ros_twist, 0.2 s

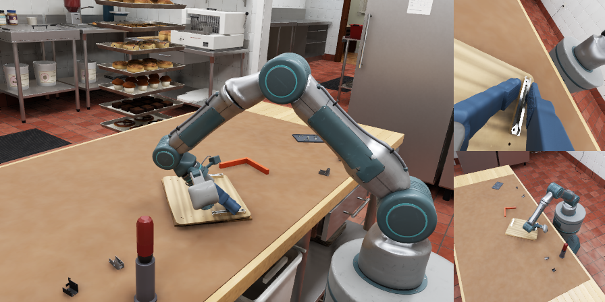R 462 62 36, -61 -46 -65, -75 60 28, 17. Base. Camera -98 932 609, 53 -77 -36, -81 -59 7

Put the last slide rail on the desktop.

twist: {linear: {x: -0.002, y: 0.001, z: 0.003}, angular: {x: 0.00, y: 0.00, z: 0.00}}
gripper: {position: 0.019}
cmd_vel: {linear: {x: 0.000, y: 0.000}, angular: {z: 0.00}}
